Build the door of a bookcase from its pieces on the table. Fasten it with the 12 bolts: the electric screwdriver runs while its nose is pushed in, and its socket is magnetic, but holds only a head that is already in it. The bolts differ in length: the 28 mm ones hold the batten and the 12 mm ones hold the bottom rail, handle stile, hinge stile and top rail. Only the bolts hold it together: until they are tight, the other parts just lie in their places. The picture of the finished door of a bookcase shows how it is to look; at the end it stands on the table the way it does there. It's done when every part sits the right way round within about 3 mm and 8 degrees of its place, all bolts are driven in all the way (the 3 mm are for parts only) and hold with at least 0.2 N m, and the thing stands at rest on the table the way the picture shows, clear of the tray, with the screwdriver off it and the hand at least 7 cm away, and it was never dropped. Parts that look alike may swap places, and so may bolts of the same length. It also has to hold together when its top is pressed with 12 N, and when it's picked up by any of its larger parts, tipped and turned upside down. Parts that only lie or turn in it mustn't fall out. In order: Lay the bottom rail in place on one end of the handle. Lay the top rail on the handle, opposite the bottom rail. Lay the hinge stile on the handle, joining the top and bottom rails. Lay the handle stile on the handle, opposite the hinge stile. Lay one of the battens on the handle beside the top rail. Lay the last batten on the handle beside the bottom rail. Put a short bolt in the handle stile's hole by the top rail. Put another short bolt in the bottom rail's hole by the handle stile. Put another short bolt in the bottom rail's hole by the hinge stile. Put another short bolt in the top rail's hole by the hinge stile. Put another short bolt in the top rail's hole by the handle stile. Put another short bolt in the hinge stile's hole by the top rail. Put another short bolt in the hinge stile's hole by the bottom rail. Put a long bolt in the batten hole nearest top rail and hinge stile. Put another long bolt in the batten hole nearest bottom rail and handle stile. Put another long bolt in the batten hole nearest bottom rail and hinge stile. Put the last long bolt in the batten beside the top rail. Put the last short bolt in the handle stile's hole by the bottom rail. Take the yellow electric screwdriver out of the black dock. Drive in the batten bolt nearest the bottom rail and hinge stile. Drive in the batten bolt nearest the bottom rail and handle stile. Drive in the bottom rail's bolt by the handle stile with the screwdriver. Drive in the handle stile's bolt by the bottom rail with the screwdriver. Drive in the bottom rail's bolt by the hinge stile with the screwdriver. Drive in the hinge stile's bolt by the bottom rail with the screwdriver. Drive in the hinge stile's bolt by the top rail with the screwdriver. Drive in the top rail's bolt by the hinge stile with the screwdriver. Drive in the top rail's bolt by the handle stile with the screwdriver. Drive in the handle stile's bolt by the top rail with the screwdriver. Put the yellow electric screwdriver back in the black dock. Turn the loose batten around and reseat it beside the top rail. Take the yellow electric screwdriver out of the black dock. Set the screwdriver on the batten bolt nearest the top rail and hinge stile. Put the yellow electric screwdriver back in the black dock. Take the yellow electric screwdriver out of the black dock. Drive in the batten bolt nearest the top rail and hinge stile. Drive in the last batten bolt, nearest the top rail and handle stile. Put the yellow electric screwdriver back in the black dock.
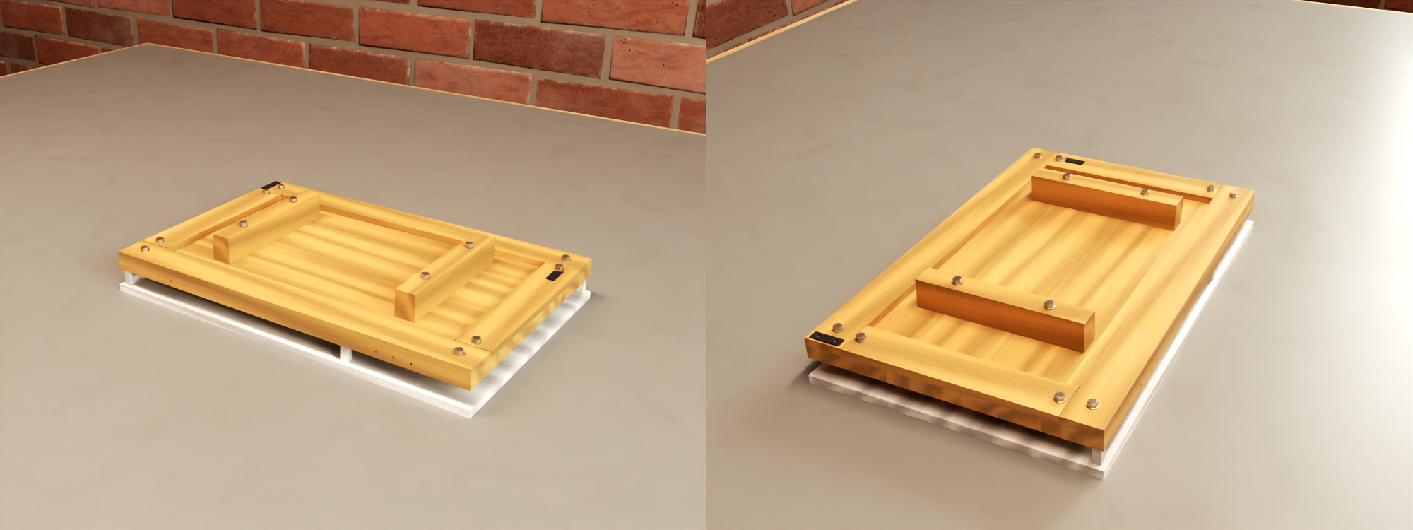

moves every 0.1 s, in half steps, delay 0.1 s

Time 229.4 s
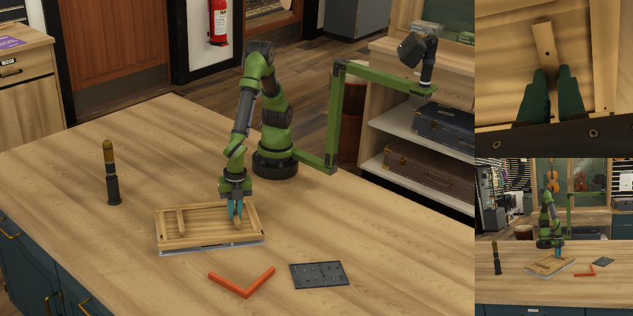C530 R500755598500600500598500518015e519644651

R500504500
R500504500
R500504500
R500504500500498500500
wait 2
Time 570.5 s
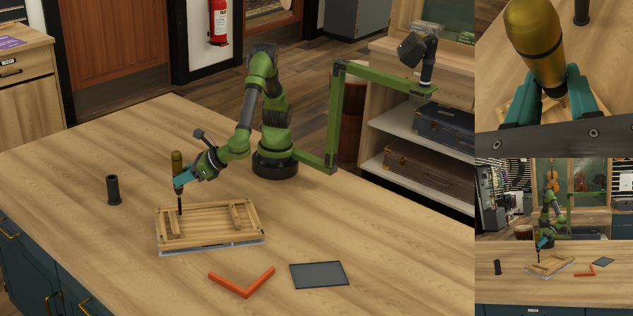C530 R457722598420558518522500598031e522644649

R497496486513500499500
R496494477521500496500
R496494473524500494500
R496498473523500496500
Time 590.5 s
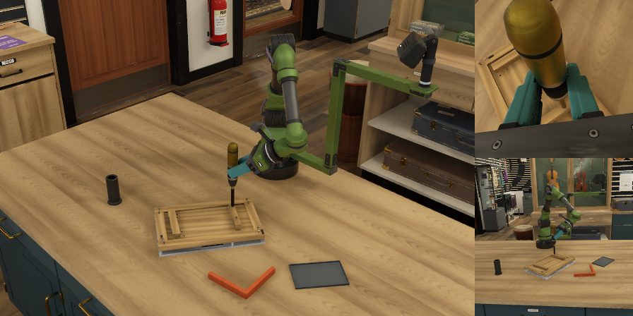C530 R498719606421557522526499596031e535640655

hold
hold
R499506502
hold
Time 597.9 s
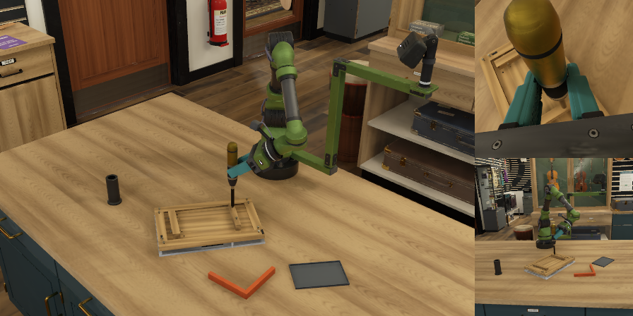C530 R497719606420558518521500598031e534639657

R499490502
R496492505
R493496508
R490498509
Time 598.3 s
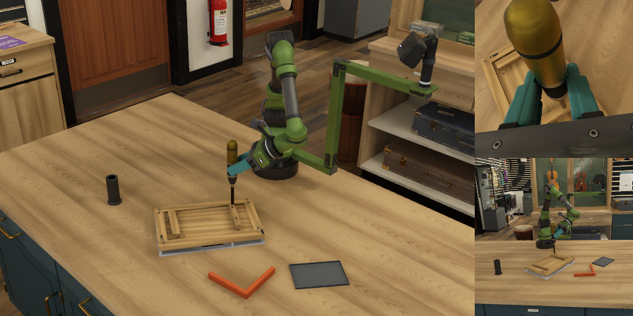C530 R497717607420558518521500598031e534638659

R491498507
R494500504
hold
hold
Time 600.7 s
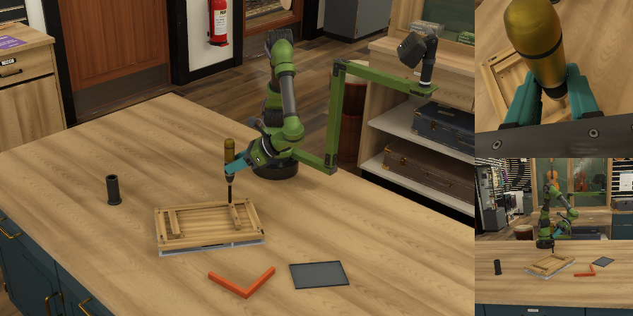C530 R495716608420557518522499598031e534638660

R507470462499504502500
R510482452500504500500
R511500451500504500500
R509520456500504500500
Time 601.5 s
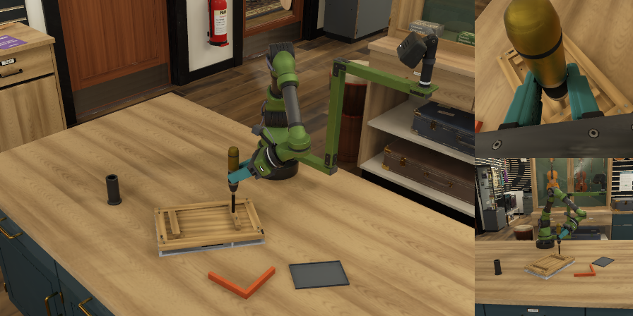C530 R498716593421557522527500596031e534644647

R500498500
hold
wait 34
R503500499
R504500495
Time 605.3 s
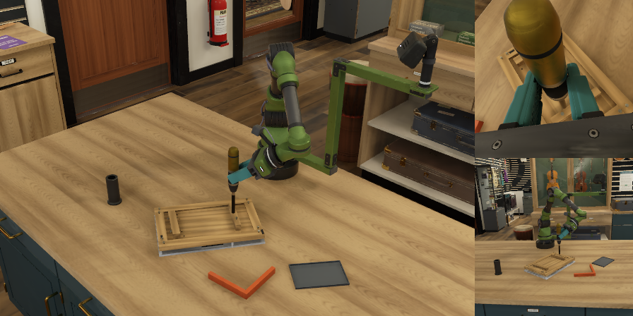C530 R498716593421557522526500596031e534644647

R507502492
R511504489
R512504492
R509504493
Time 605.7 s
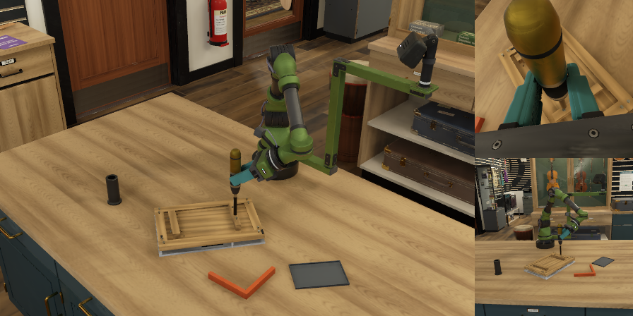C530 R500716591421557522526500596031e535645646

hold
hold
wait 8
R502500501
R503502499
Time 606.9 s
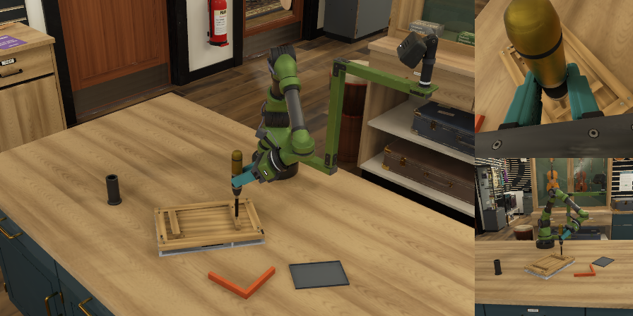C530 R501717590421557522526500596031e535645645

R501504498
R500506500
R500506500
R500506500
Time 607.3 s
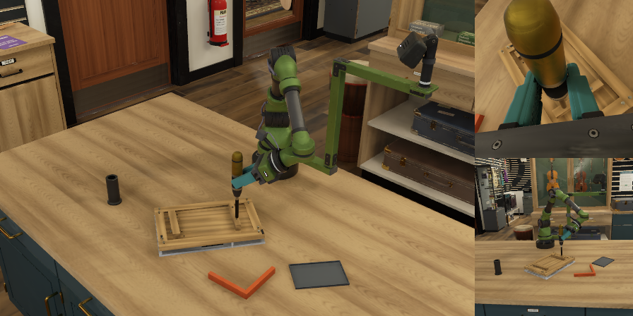C530 R501718590421557522526500596031e535646644

R500508500
R500508500
R500508500
R500508500
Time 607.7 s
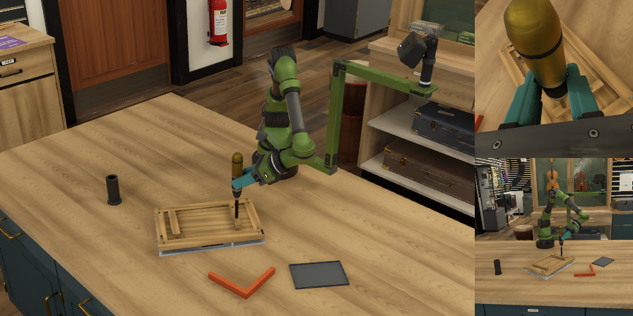C530 R501719590420556522527500596031e535646643

hold
R500506500
hold
hold
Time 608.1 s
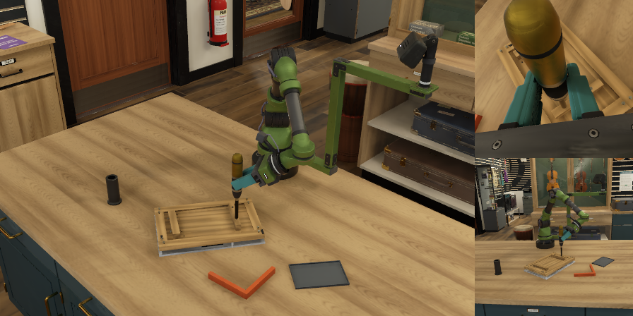C530 R501719590420556522526499596031e535646643

hold
hold
hold
hold
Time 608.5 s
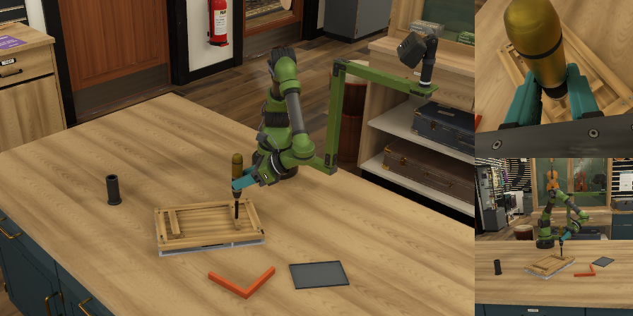C530 R501719590420556522526499596031e535646643

hold
hold
hold
hold
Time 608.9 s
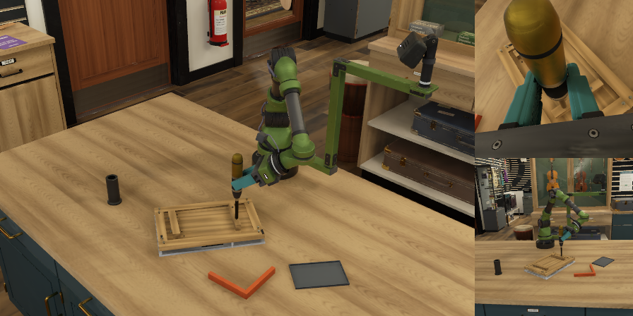C530 R501719590420556522526499596031e535646643

hold
hold
hold
hold
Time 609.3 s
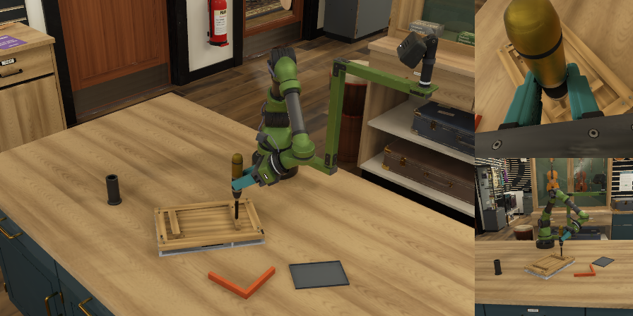C530 R501719590420556522526499596031e535646643

hold
R499504502
hold
R499506502
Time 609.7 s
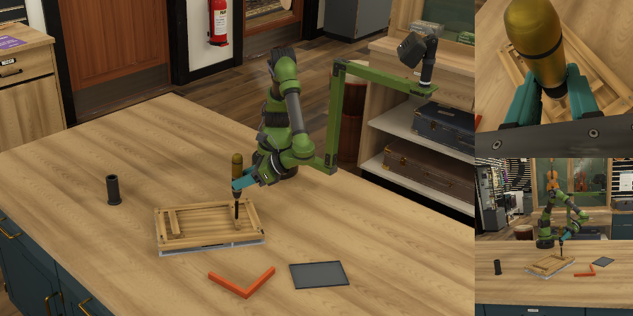C530 R501719591421557522526500596031e535646643

hold
R498506499
hold
hold
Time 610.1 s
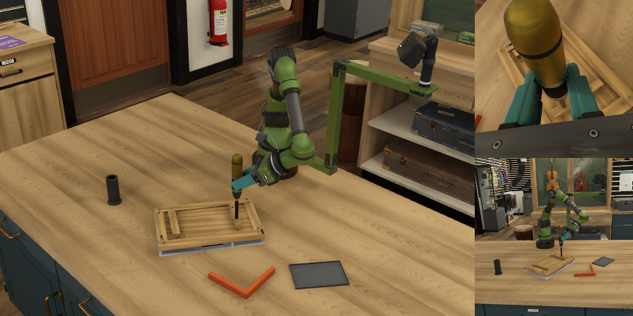C530 R501720591421557522526500596031e535646643

hold
R500506500
hold
hold
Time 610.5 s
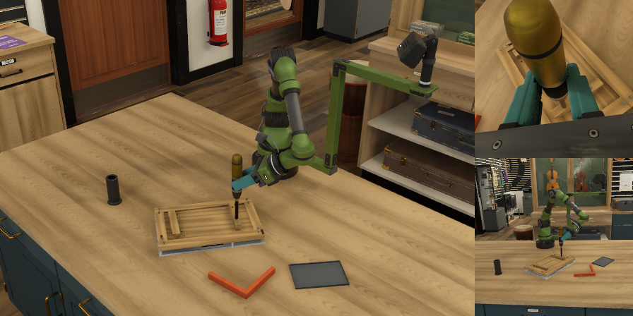C530 R501720591421557522527500596031e535646643

hold
hold
hold
hold
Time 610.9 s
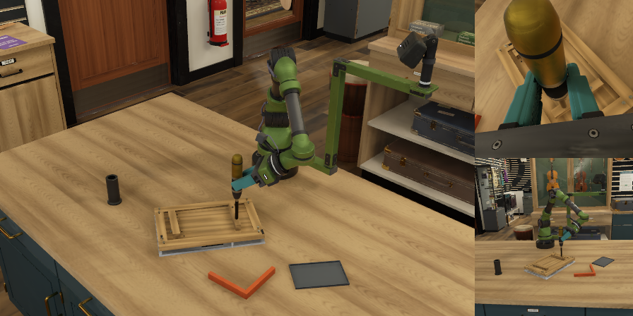C530 R501720591421557522526500596031e535646643

hold
R499506502
hold
hold
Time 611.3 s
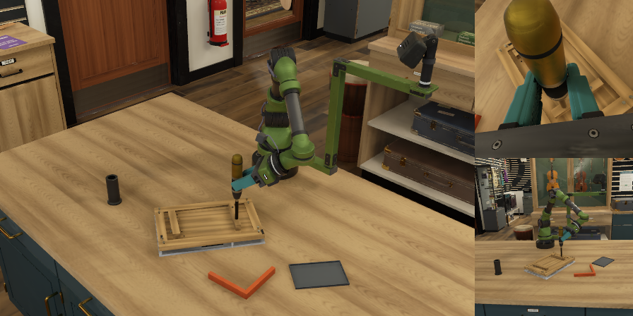C530 R501720591421557522526500596031e535646643

hold
hold
R498506499
hold
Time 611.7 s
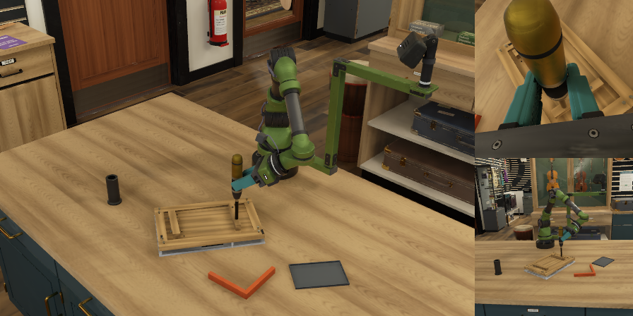C530 R501720591421557522526500596031e535646643

hold
hold
hold
R500506500
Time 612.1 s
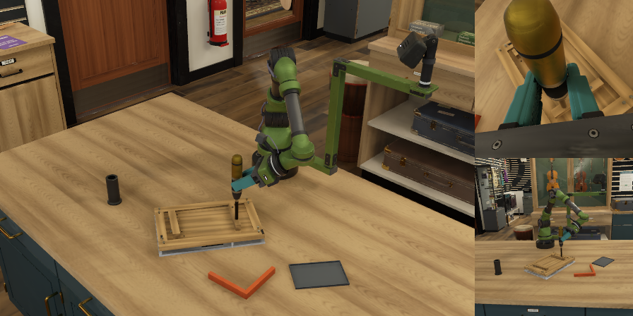C530 R501720591421557522527500596031e535646643

hold
hold
hold
hold
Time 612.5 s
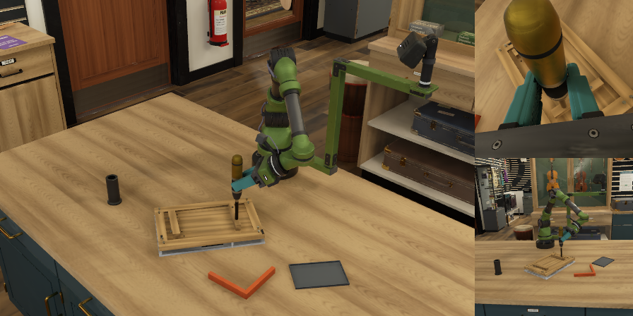C530 R501721591421557522527500596031e535646643

hold
hold
R500506500
hold
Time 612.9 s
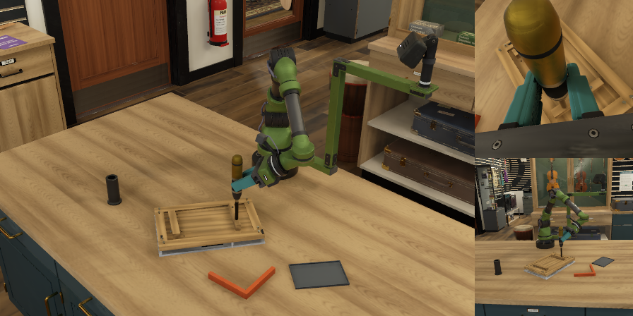C530 R501721591421557522527500596031e535646643

hold
R498506499
hold
hold
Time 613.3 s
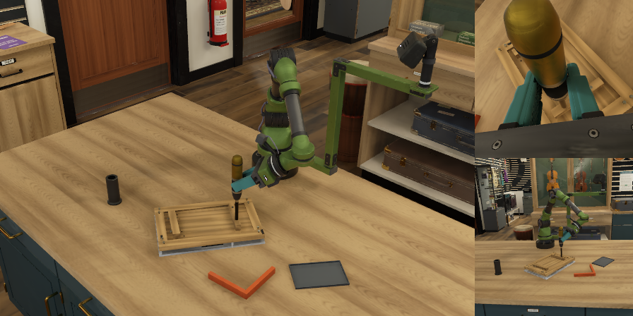C530 R501721591421557522527500596031e535647643

hold
R500506500
hold
hold
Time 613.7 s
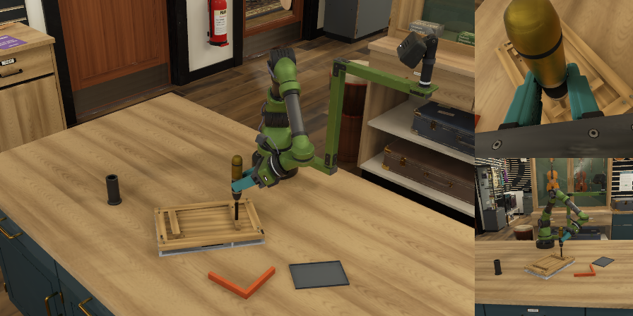C530 R501721591421557522527500596031e535647643

hold
R498506499
hold
R500506500
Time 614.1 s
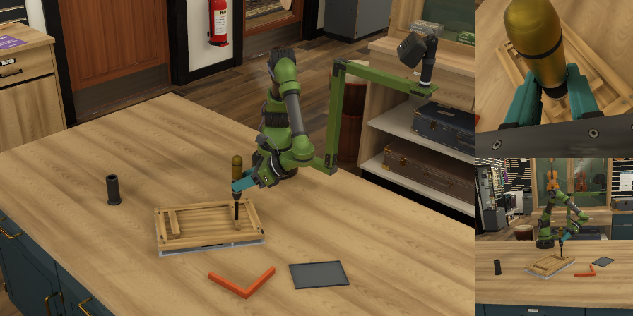C530 R501721591421557522527499596031e535647642

R500506500
hold
hold
hold
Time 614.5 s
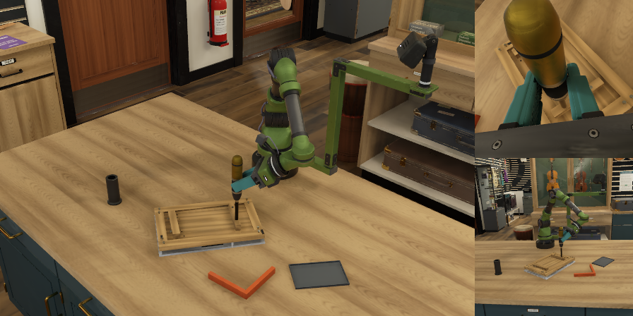C530 R501721591421557522527500596031e535647642

hold
hold
hold
hold
hold
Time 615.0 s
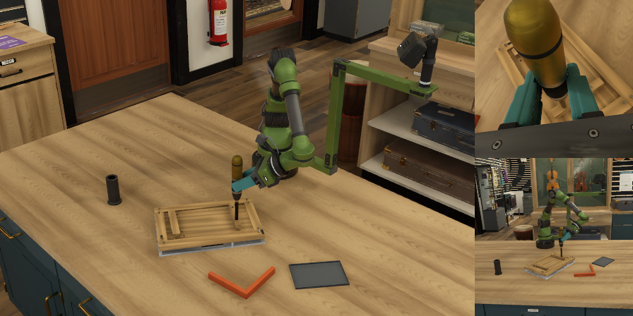C530 R501721591421557522527500596031e535647642

hold
hold
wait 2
R498506499500498500500
R498500499500496500500
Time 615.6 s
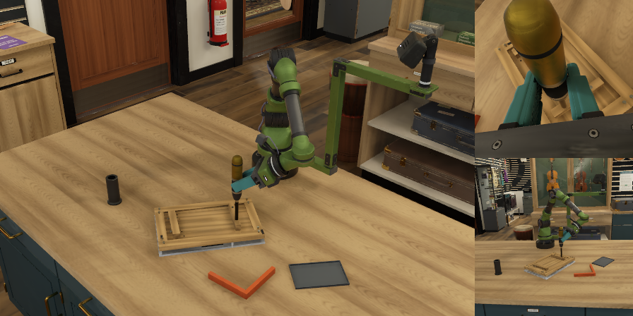C530 R501721591421557522527500596031e535647642

R500498500498496499500
R500498500498494499500
R500496500500494500500
R500496500500496500500
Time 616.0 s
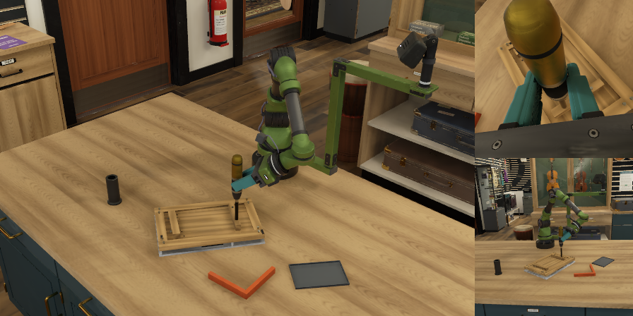C530 R501720591420557520524500597031e535646644

R500494500500496500500
R500492500500496500500
R500492500
R500494500500502500500
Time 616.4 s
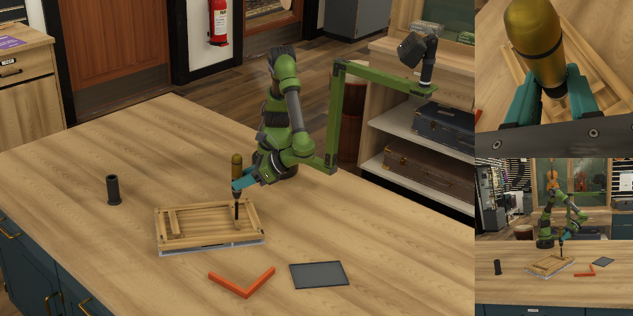C530 R501720591420557517520500598031e535645645

R500492500500504500500
R502490501
R500490500
R500490500
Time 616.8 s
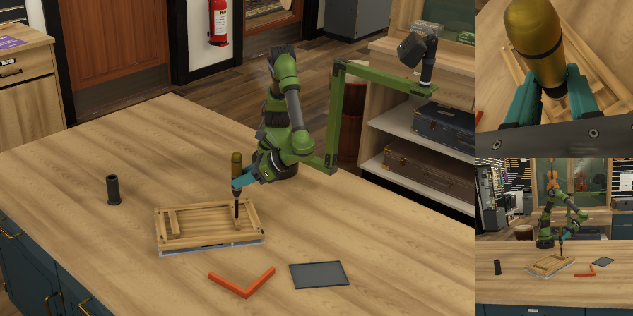C530 R501718591420557518522499598031e535645645

R497492503
R493496508
R490500509
R493500508
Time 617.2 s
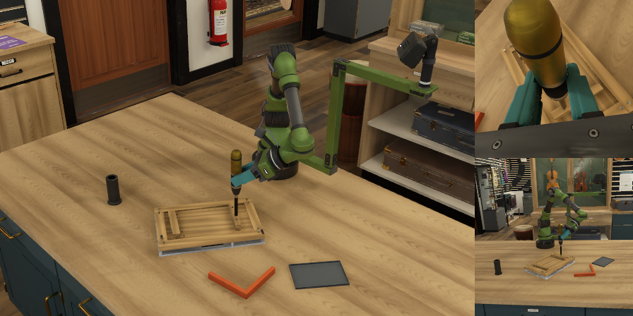C530 R500717591420557518522500598031e535644647

R496498505
hold
hold
hold
hold
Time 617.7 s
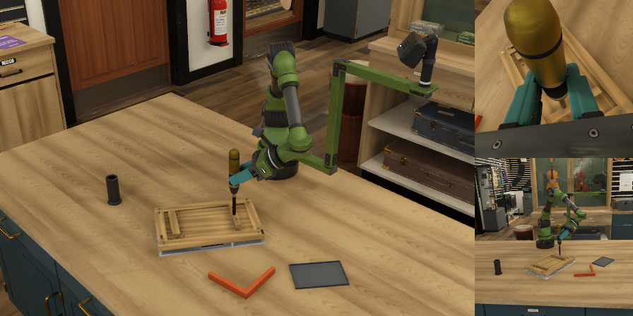C530 R499717593420557518522500598031e534643648

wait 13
R503494499
R508486497
R518480492
R533478487500502500500
R546486486500504500500
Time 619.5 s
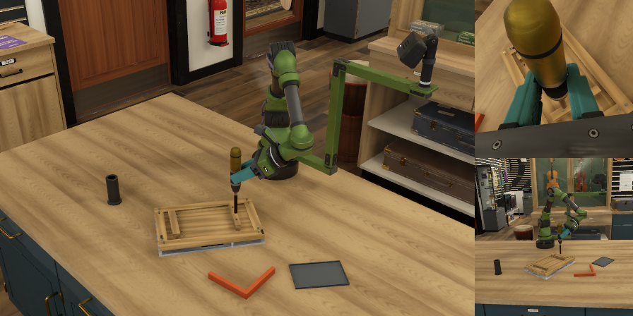C530 R501715592420557518522500598031e535643648

R553504485499506502500
R552524484
R540536486500502500500
R525532491500502500500
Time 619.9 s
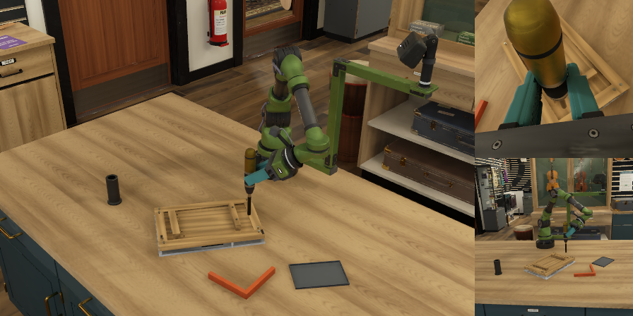C530 R511715588420557521525500597031e539646643

R512518496
R503504499
hold
hold
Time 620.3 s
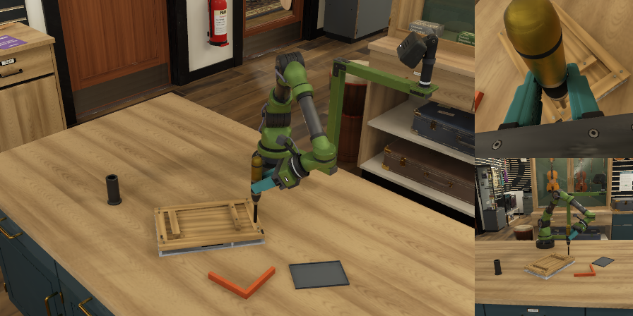C530 R515720587421557521526500597031e540649640

hold
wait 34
R503500497
R507502494
R509502493
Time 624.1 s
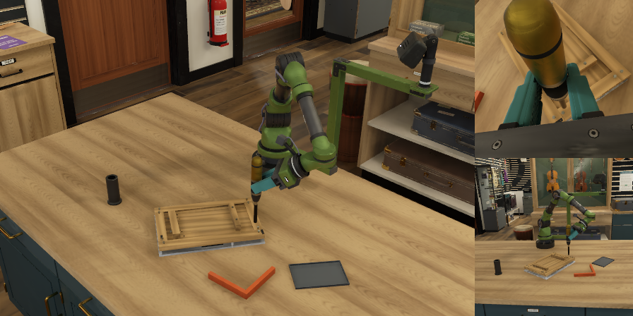C530 R515720587421557521526500597031e540649639

R510504491
R509504493
R507504494
hold
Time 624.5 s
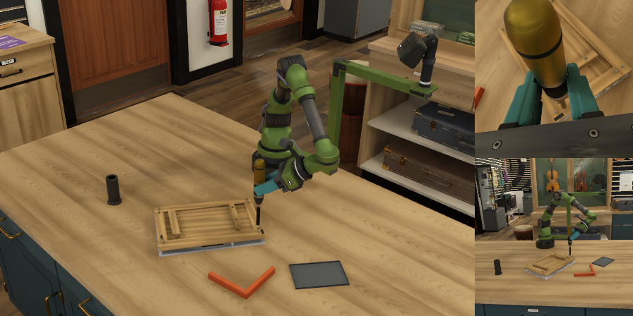C530 R517721585421557522526500597031e541650638

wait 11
R500500500
R500502500
R499504502
R499506502
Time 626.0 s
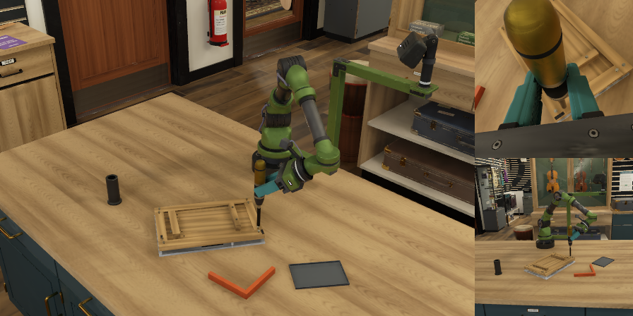C530 R517722585421557521526500597031e542651637

R502506501
R502506501
R500506500
R500508500
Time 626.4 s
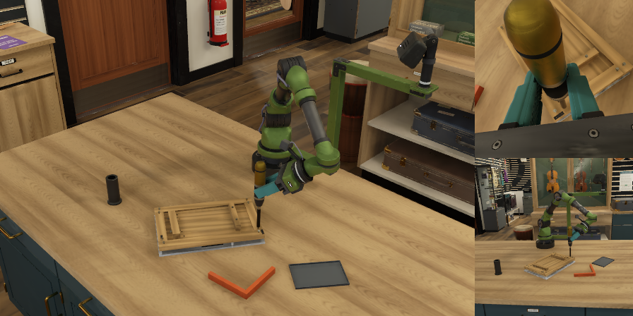C530 R517723585420557521526500597031e542651637

R500508500
R500508500
R500506500
hold
